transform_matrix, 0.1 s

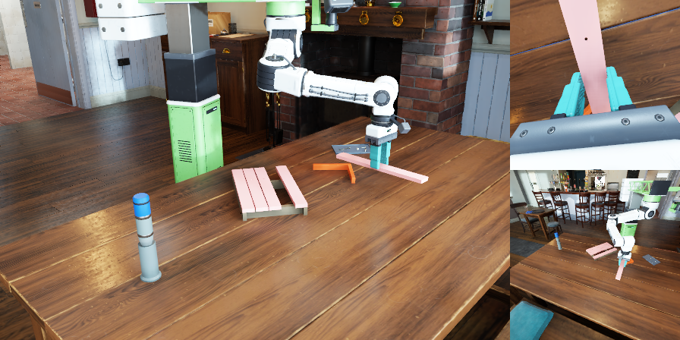R 752 -289 97, 0 0 -100, -40 -92 0, 34. Base. Camera 1016 -1700 625, -41 84 -36, 90 43 -3
matrix: 0.916 -0.401 -0.004 0.752 -0.401 -0.916 0.001 -0.289 -0.004 0.001 -1.000 0.097; gripper: 0.034
base: 0.000 0.000 0.000

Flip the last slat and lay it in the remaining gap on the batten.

matrix: 0.991 -0.133 -0.004 0.721 -0.133 -0.991 0.000 -0.302 -0.004 0.001 -1.000 0.100; gripper: 0.000
